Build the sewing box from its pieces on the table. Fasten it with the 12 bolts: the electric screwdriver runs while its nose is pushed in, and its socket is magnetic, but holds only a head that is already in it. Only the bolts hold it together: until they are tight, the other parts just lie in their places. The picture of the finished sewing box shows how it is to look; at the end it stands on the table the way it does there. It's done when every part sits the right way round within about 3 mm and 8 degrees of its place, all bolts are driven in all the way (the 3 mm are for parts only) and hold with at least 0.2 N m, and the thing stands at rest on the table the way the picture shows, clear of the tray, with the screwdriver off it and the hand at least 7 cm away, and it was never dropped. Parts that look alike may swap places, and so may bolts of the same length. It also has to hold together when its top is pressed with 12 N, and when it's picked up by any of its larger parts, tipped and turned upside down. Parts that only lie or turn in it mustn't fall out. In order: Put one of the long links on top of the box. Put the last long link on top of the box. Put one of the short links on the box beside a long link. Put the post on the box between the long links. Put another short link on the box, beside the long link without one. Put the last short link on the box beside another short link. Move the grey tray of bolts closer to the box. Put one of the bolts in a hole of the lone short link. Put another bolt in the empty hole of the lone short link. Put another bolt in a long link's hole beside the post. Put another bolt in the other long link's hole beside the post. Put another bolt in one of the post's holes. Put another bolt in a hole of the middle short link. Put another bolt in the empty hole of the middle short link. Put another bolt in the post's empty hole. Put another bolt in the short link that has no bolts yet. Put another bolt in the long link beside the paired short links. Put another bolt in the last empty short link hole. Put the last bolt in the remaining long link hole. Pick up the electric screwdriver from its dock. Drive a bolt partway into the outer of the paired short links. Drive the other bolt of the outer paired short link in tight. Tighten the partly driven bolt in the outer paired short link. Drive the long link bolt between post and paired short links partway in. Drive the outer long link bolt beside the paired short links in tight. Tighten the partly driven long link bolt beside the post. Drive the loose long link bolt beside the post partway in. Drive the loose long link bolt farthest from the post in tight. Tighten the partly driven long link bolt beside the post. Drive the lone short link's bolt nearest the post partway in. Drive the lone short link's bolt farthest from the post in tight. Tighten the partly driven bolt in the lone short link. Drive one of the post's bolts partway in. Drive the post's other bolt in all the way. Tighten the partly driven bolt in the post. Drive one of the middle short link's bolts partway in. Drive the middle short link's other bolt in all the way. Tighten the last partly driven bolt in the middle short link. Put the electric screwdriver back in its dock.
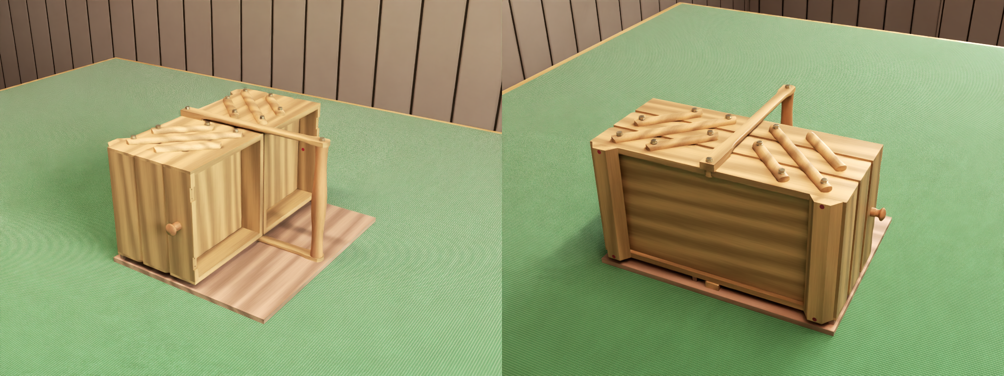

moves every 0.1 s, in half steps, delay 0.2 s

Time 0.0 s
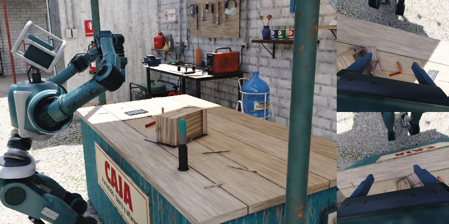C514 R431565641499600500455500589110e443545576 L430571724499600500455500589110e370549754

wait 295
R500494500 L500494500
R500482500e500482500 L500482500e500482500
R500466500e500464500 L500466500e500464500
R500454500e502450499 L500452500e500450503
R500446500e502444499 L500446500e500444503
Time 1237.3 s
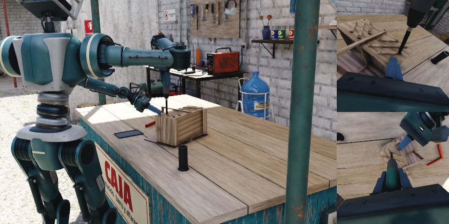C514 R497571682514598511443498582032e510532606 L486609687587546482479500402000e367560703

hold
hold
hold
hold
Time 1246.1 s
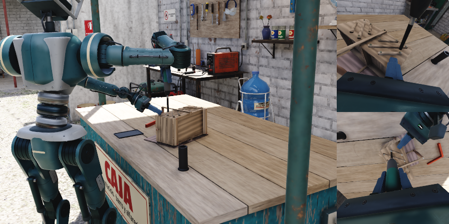C514 R497569681513599509443500582032e510531607 L486609687587546482479500402000e367560703

R500504500
R500502500
R498502501
hold
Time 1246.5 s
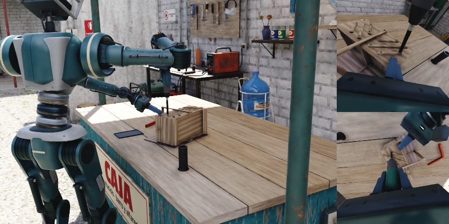C514 R497570681513599509443500582032e510531607 L486609687587546482479500402000e367560703

R500500503
R503500503
R504500502
R504500499
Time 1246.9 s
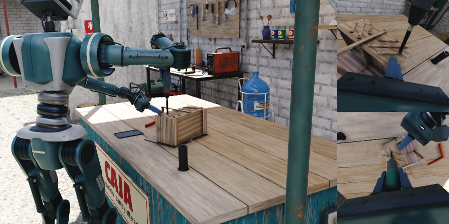C514 R497570681513599509443500582032e510531607 L486609687587546482479500402000e367560703

R503500497
R502500496
R499500496
R497500497
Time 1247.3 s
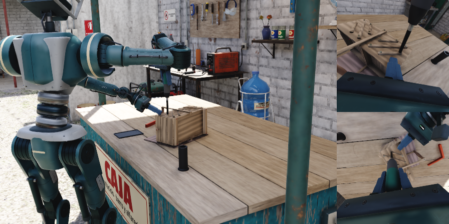C514 R497570681512599509443499582032e510531606 L486609687587546482479500402000e367560703

R496500498
R496500501
hold
R500500503
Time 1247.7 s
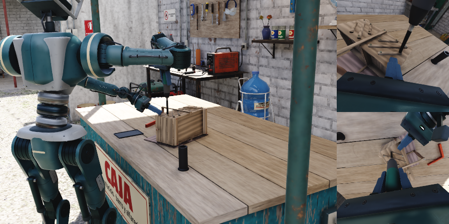C514 R497570681513599510443499582032e510531606 L486609687587546482479500402000e367560703

R500502503
R501504502
R502506499
hold
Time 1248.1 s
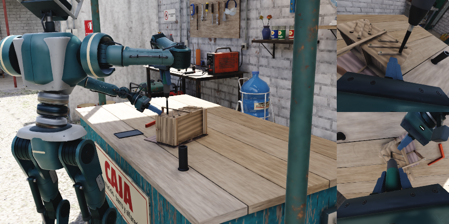C514 R497570681514599509443500582032e510531607 L486609687587546482479500402000e367560703

R500508500
R500508500
R500508500
R500510500
